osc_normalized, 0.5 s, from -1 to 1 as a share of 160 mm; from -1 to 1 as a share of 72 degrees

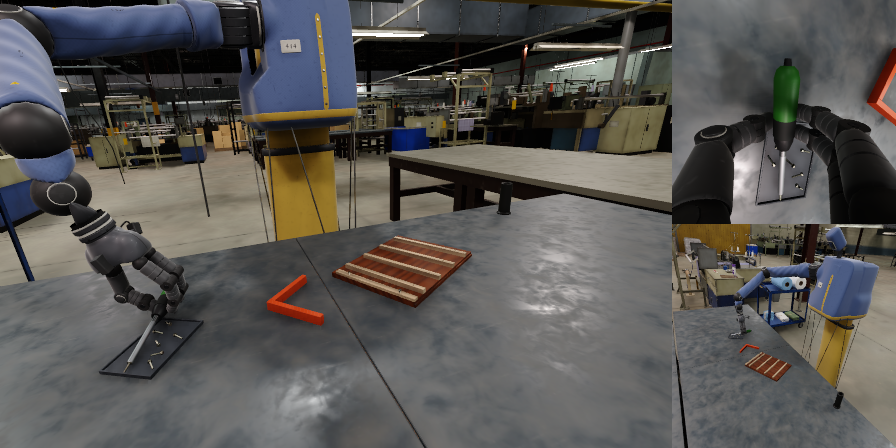R 696 -471 41, -9 37 -93, 36 88 31, 21, tips 0 -22 176, 15 21 178, -15 21 177. Base. Camera 1343 -292 374, -91 27 -31, 30 95 -6

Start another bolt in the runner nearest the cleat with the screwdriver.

[-0.020, 0.025, 0.144, -0.013, -0.007, 0.014, 0.92, 0.000, 0.000, 0.000, 0.000, 0.000, 0.000, 0.000, 0.000, 0.000, 0.000, 0.000, 0.000]
